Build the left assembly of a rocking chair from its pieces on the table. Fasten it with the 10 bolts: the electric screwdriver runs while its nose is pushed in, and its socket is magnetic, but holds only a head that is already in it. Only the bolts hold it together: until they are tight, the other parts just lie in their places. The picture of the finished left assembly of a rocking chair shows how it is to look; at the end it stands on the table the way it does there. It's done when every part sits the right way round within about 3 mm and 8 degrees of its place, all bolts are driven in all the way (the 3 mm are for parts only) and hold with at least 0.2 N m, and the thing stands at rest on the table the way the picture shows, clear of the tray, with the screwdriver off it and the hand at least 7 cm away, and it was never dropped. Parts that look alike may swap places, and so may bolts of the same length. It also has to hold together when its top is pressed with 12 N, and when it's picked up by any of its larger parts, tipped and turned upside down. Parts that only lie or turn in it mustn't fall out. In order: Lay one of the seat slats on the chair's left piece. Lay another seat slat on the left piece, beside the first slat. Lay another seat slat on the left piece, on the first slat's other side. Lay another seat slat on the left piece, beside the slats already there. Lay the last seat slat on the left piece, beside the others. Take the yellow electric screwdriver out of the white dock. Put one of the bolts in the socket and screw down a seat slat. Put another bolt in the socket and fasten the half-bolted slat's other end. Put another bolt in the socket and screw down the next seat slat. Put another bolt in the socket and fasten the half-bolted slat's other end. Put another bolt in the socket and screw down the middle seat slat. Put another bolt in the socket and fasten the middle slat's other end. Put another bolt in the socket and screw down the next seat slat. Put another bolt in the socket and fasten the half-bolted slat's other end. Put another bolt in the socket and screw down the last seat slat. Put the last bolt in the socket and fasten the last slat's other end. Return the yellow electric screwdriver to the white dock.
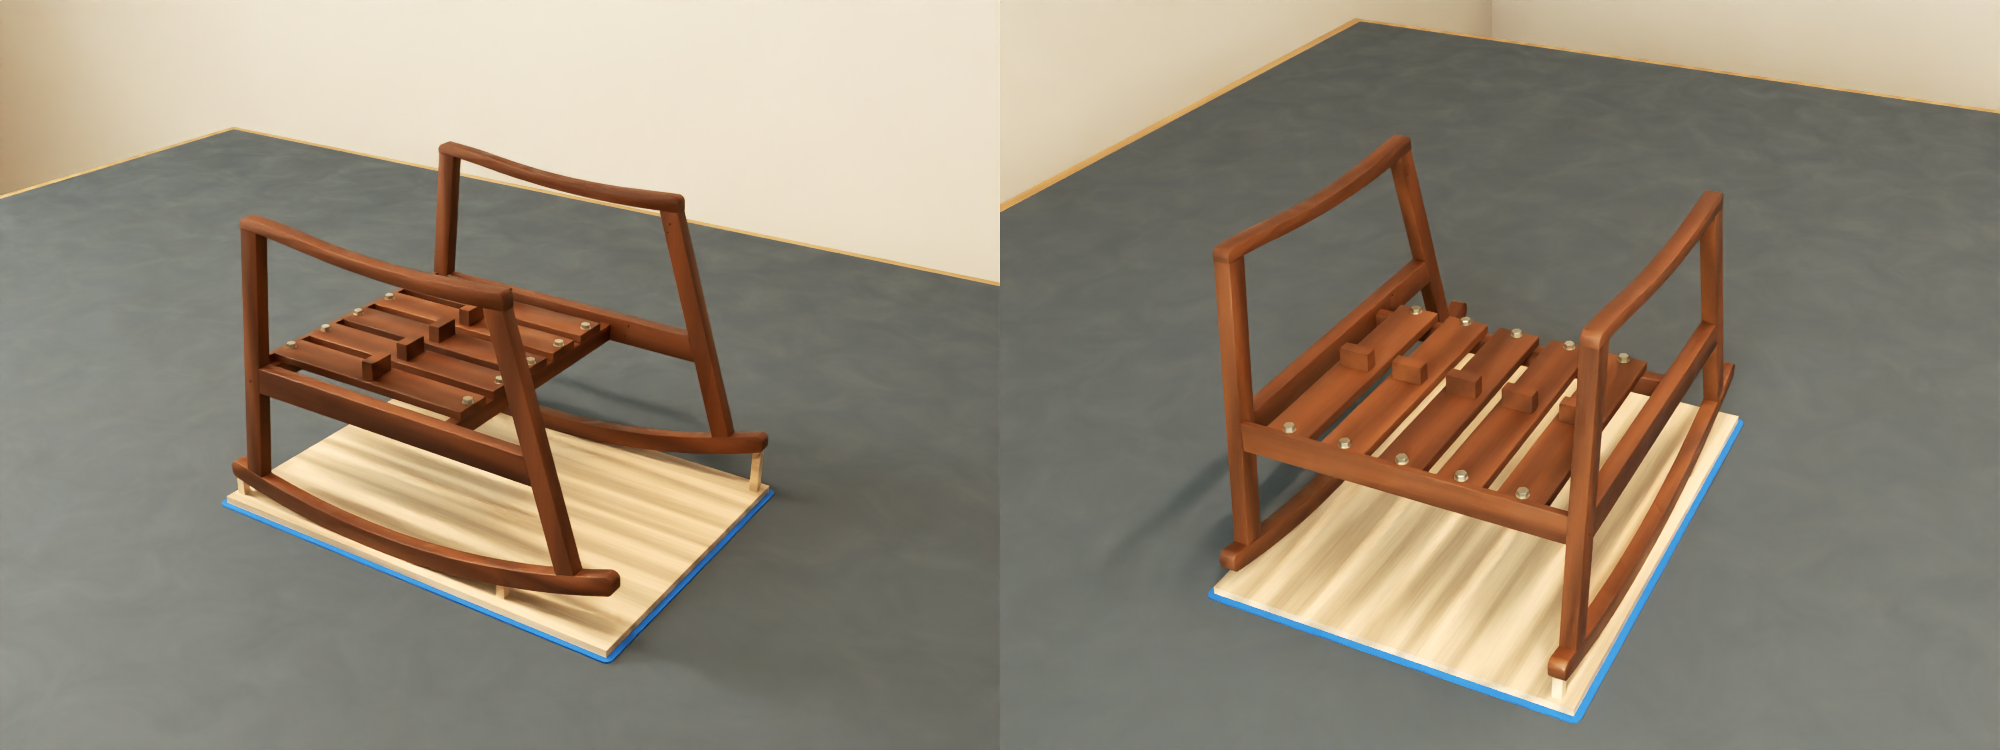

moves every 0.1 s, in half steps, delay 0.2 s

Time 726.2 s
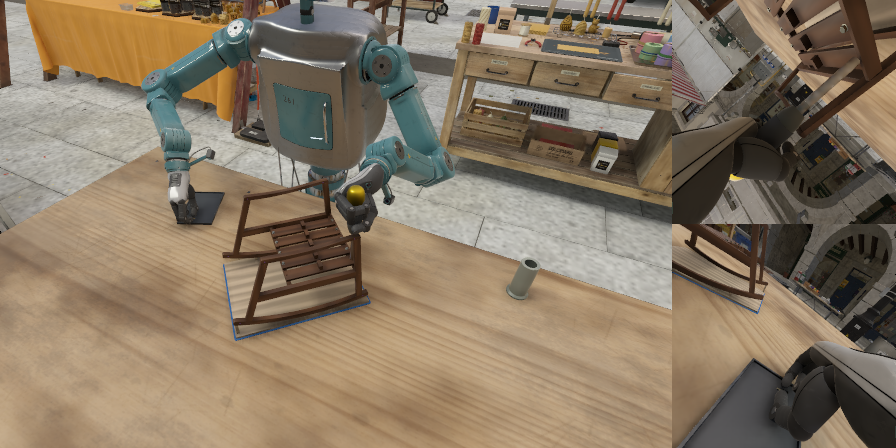C540 R402669452517598489494490401000t518536606i519558608m506543574e364612547 L516606375525503403597502525000t535437603i520464569m506464568e570637473

Rt500504498i500496498m500500497
Rt501505498i501495498 L500508500
Rm500500497
R500504500i500497499m500500497
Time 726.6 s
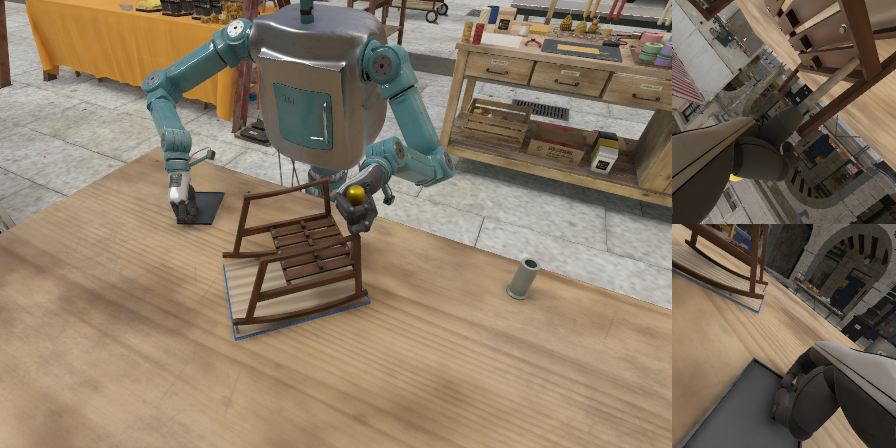C540 R402669452517598489494490401000t518539604i519555606m506543572e364613547 L516606375525503403597502525000t535437603i520464569m506464568e570637473

Rt500502500m500500497 Lm500489490
R500502500i500497499m500500497
Rt500503499m500500497
Rm500500497 L498508499
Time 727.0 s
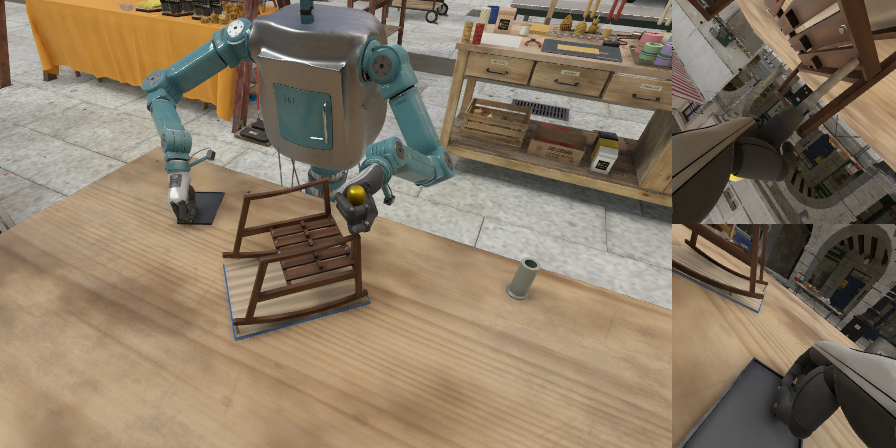C540 R402669452517598489494490401000t518540604i519554606m506543568e364613547 L516606375525503403597502525000t535437603i520464569m506465568e570637473

R499502497i501496499m500500497 Li501490487
Rt500503499m500500497
Rm500501498
R500502500
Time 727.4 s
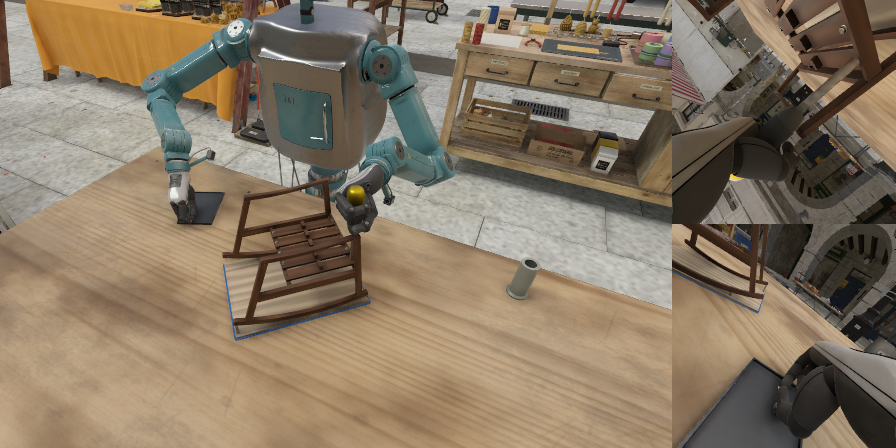C540 R402669452517598489494490401000t518540605i519553607m506543564e364613547 L516606375525503403597503525000t535437603i519464569m506464568e570637473

Rt500504498m500502499 Li502490487
Ri500496498m500501499
R500500500
R500494500t500503499i500497499 L498502499
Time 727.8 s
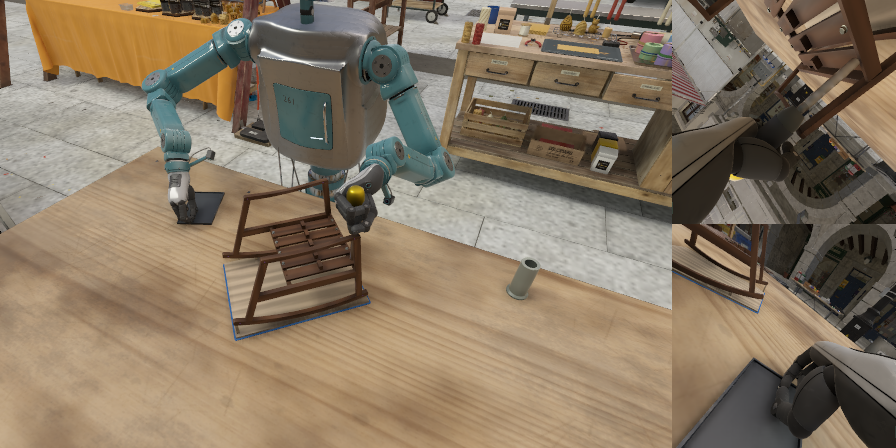C540 R402669452517598489494490401000t518540605i519553607m506545563e364613547 L516606375525503403597503525000t535437603i519464569m505464568e570637473

R501486498t500502499i500498499m500500501 L498498499
R501480498t500500501i500499500m500500502 L500494500
R500482500i500500499m500499504 L502490501
R500486500m500499504 L500484500
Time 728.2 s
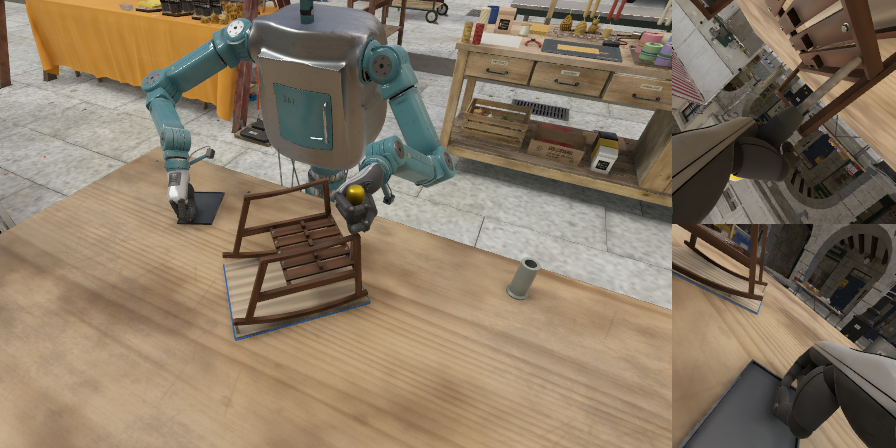C540 R402667452517598489494490401000t518540605i519553607m506545563e364612547 L516606375525503403597502525000t535437603i520464569m506464568e571636472

R500490500t500501500i500499500m500499504 L499476502
Rt500501499 L499478502
R499498502m500500502 L500490500
R500498500
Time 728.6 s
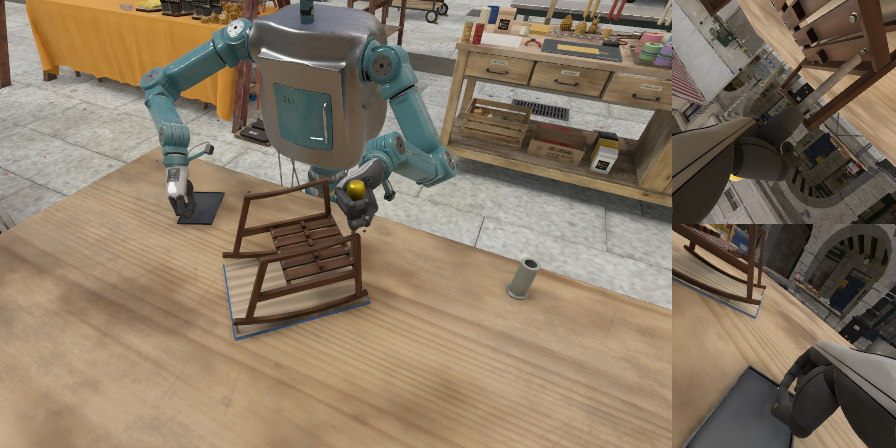C540 R402665452517598489494490401000t518540606i519553607m506543568e363611547 L516602375525502403597502525000t535437603i520464569m506464568e571635471

Rt500501500
hold
hold
hold
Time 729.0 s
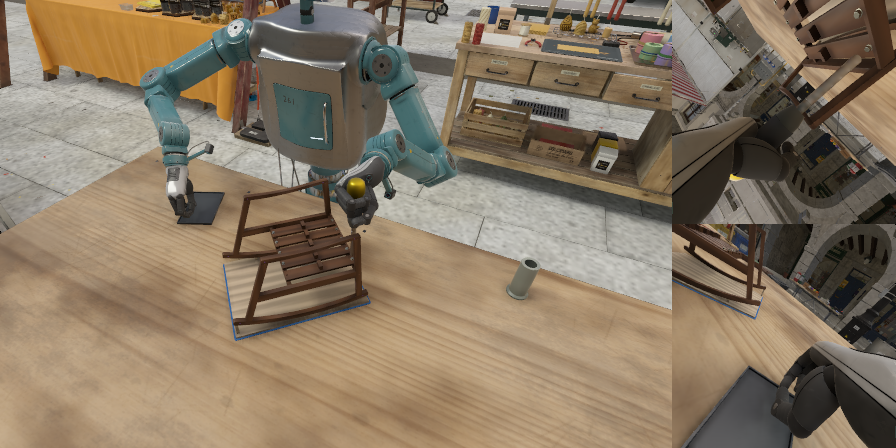C540 R402664452517598489494490401000t518540606i519553608m506544569e363611547 L516602375525502403597502525000t535437603i520464569m506464568e571635471

hold
hold
Lm499489490
Li502490486
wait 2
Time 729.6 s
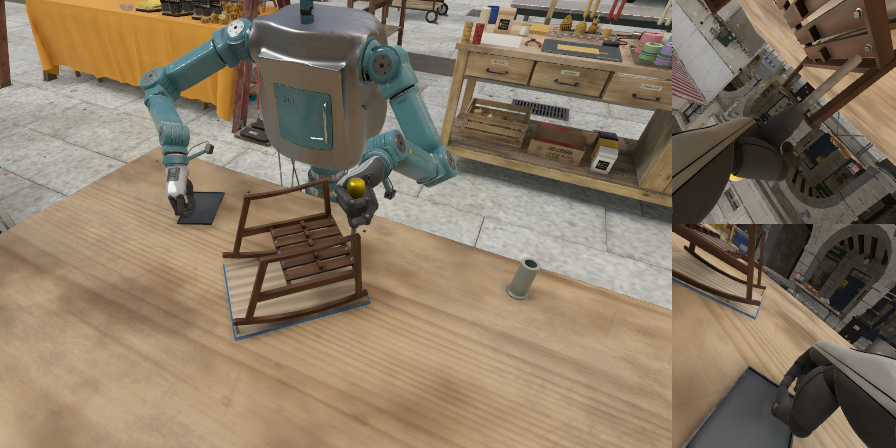C540 R402664452517598489494490401000t518540606i519553608m506544569e363611547 L516602375525502403597502525000t535437603i520464569m505464568e571635471

hold
Lm501489490
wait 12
Ri500498499
hold
Lm500489490
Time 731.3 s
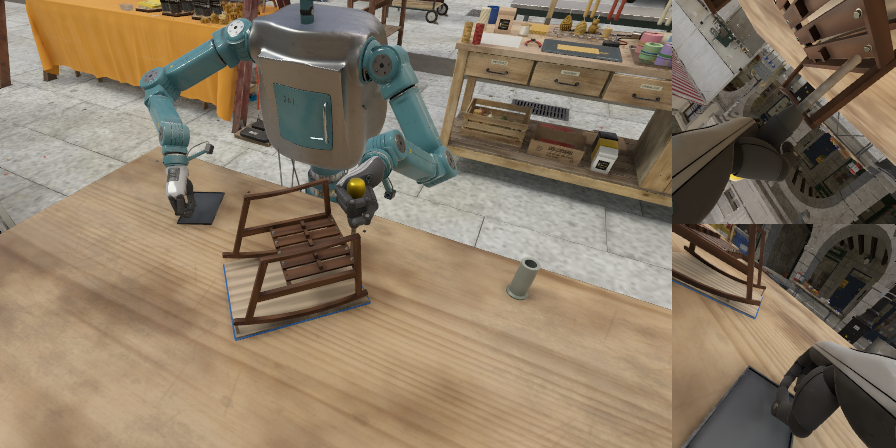C540 R402664452517598489494490401000t518540606i519553608m506544569e363611547 L516602375525502403597502525000t535437603i520464569m506464568e571635471

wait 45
Lm499489490
hold
hold
Lm500489490
hold
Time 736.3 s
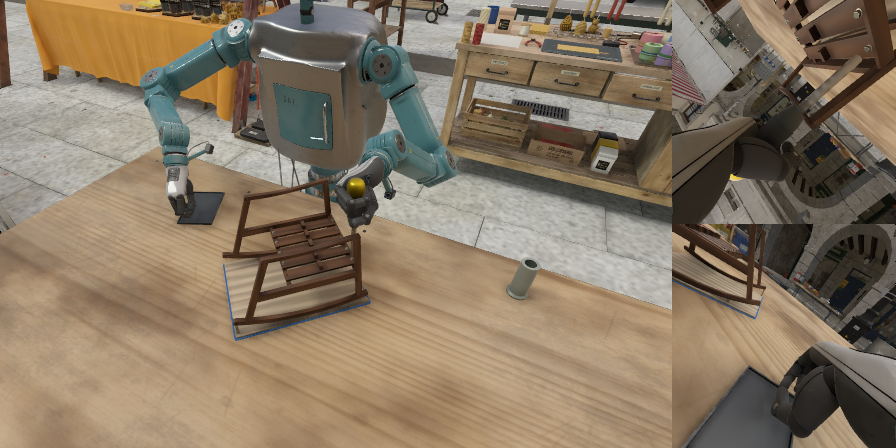C540 R402664452517598489494490401000t518540606i519553608m506544569e363611547 L516602375525502403597502525000t535437603i520464569m505464568e571635471

hold
hold
Lm501489490
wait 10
L500498500
R504488501499498502500t500502499i501497498 L500492500
R508472501500492506500m500500498 L500484500
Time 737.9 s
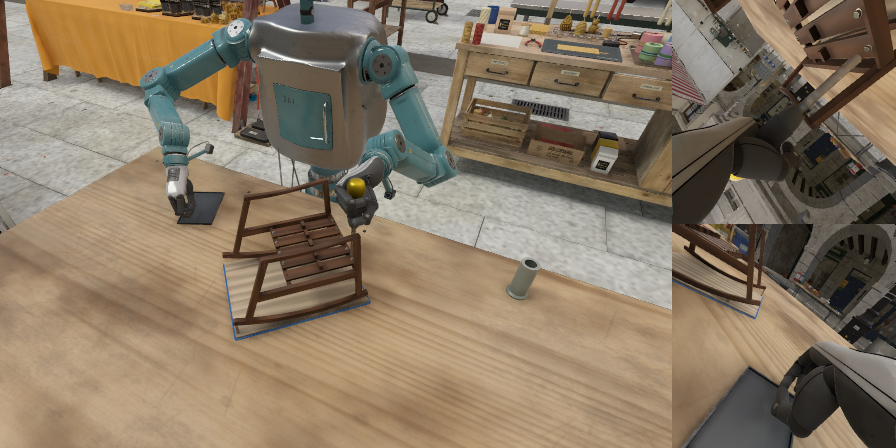C540 R402664452517598489494490401000t518540606i519553608m506544569e363611547 L516602375525502403597502525000t535437603i520464569m506464568e571635471

R513460499500484513500 L500476500m500489490
R520460497500476517500m500501498 L497472501
R522462498499472521500m500501498 L490468503
R522466499499472521500 L482464504502502501500
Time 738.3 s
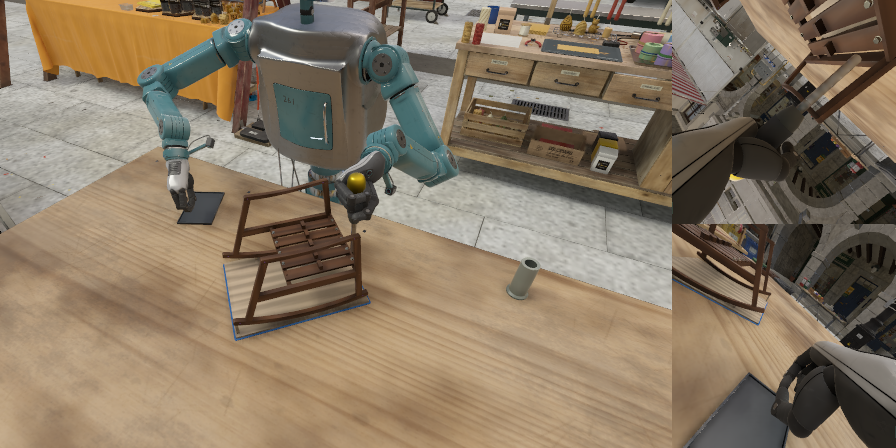C540 R405658452510599490505489401000t518540606i519553608m506544567e362607544 L516598375525502403597502525000t535437603i520464569m506464568e571633468

R518472503499472521500 L472464507502504501500
R516476502497470520500 L463464508
R515478501494470521500 L457466507499504502500
R515478501494472521500 L454468509499506502500
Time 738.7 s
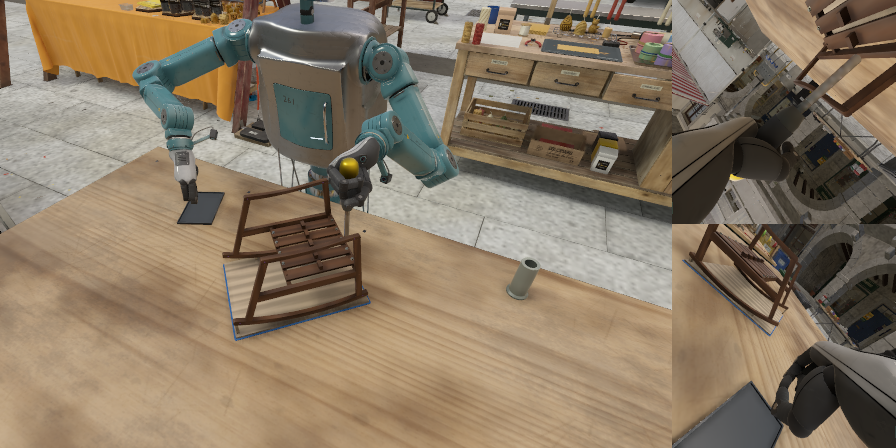C540 R408651452497599489528490404000t518540606i519553608m506545566e362603541 L510591376523502403597502524000t535437603i520464569m506464568e568630462

R515482501493472519500e497478490 L453472510500508500500
R513482500491472518500 L455474513502508501500
R510484502490472520500 L454474515502508501500
R510484502490472520500 L453474517500510500500
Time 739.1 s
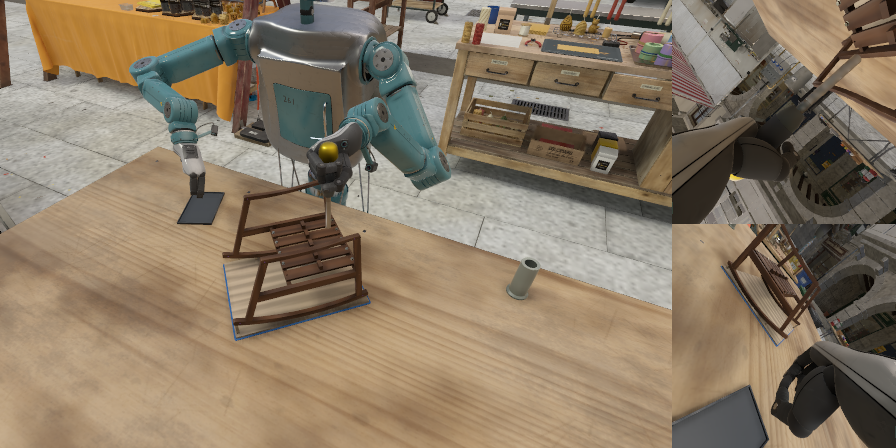C540 R411647452485597482548491413000t518540606i519553608m506545565e362599539 L500584378519502402598503519000t535437603i520464569m506464568e561628457

R512486502489470517500 L454476519500510500500e466494483
R510486502488470515500 L456480522502510501500
R507486503486472516500 L456480526502510501500
R509486503486472516500 L458482531500510500500
